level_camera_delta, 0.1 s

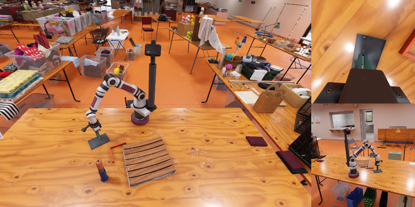R -412 948 734, 2 100 -1, 68 -2 -74, 6. Camera 979, 3 62 78, 100 -5 0

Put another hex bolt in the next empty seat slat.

R523485479496483492494
